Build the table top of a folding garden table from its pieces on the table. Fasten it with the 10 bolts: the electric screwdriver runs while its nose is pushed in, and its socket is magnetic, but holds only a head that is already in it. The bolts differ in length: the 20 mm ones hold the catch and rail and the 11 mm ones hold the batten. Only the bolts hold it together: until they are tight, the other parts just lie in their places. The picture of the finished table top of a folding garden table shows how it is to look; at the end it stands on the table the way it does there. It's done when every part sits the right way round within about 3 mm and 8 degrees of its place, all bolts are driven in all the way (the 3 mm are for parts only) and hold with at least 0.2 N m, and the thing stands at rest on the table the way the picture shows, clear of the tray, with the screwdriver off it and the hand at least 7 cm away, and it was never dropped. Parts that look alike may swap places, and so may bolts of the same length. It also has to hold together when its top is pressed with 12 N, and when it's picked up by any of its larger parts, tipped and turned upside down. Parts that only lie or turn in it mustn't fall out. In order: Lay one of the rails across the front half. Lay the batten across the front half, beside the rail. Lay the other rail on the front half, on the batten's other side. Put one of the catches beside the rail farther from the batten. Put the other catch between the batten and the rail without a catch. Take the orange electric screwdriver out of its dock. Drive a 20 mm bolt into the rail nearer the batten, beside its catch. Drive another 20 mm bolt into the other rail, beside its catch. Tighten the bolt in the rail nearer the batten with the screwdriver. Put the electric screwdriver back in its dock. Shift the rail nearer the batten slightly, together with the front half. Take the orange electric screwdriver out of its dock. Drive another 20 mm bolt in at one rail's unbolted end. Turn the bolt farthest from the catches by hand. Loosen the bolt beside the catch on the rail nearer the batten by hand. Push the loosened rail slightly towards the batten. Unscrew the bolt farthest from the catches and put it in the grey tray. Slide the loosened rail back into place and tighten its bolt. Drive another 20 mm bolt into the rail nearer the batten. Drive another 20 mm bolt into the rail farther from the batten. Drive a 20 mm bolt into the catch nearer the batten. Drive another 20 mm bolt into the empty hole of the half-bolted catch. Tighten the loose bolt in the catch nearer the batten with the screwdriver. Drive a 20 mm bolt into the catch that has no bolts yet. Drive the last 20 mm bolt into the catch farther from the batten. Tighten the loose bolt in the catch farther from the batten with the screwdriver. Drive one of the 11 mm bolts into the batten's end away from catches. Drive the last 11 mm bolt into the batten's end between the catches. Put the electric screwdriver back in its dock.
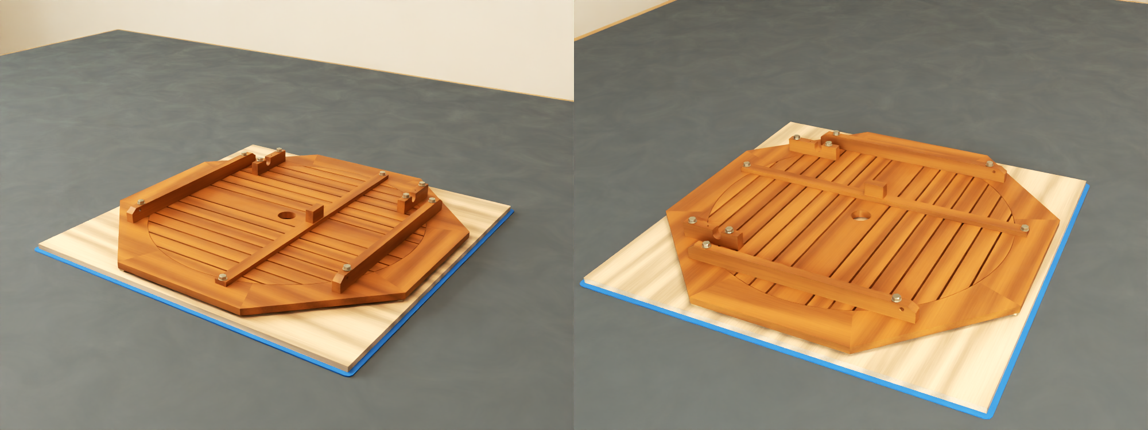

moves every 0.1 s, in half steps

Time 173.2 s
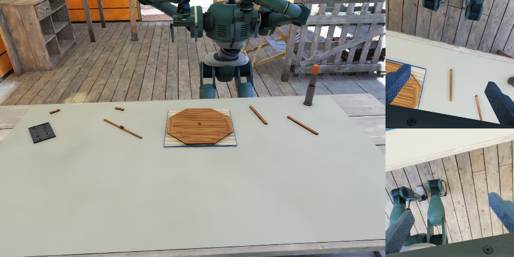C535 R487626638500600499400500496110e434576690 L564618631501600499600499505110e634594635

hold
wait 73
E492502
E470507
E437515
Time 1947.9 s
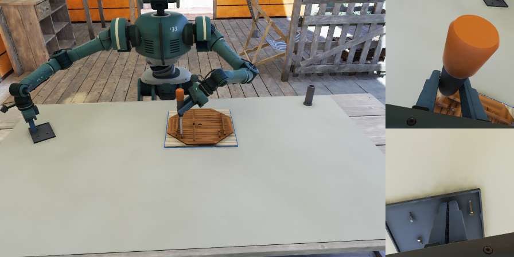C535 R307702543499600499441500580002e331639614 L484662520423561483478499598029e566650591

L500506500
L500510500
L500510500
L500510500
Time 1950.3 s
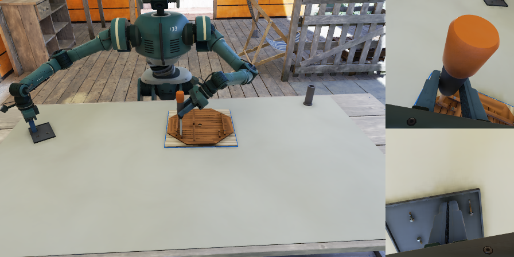C535 R307702543499600499441500580002e331639614 L484664520422560484478498598029e566652592

hold
hold
L502514498
hold
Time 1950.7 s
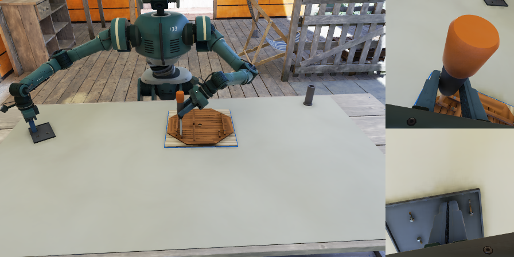C535 R307702543499600499441500580002e331639614 L484664521422560484478498598029e566652592

L500512496
L500512496
hold
hold
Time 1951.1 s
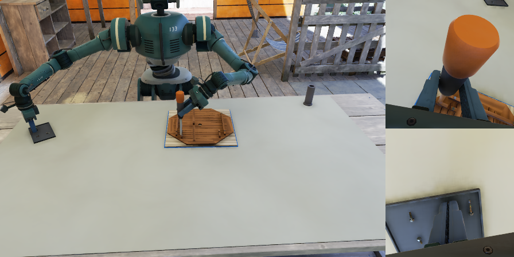C535 R307702543499600499441500580002e331639614 L483664520422560484478498598029e566652591

hold
hold
hold
hold
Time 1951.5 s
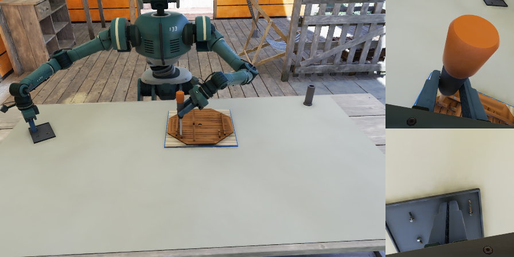C535 R307702543499600499441500580002e331639614 L484664520422560484478498598029e566652591

hold
hold
hold
hold
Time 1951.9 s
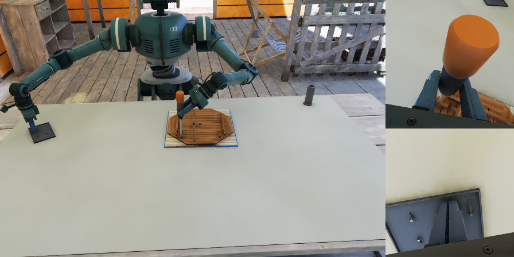C535 R307702543499600499441500580002e331639614 L483664520422560484478498598029e566652591

Le506494502
hold
hold
hold
